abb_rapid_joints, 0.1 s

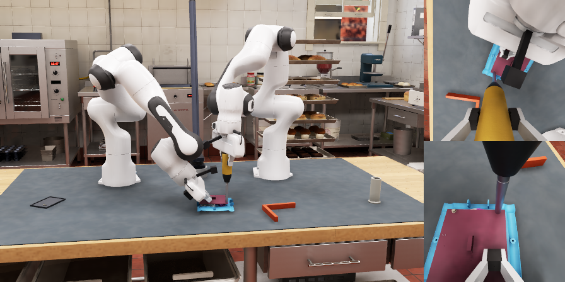R joints -11 43 49 127 112 7 -172, 457 -12 42, 9 69 -72, 99 -11 1, 0. L joints 26 6 10 136 1 37 -40, 472 55 189, 1 -5 -100, -96 -27 0, 37. Camera 2123 -259 612, -97 15 -20, 15 99 0
T_ROB_R: MoveAbsJ [-10.5,42.6,48.8,126.5,111.8,7.2,-171.9], vmax, fine, tool0;
T_ROB_R: g_MoveTo 0.0;
T_ROB_L: MoveAbsJ [26.1,5.6,10.0,135.8,1.5,36.6,-39.8], vmax, fine, tool0;
T_ROB_L: g_MoveTo 36.7;

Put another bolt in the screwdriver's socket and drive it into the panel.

T_ROB_R: g_MoveTo 0.4;
T_ROB_L: MoveAbsJ [26.1,6.1,10.0,136.3,1.5,35.4,-39.9], vmax, fine, tool0;
T_ROB_L: g_MoveTo 26.7;
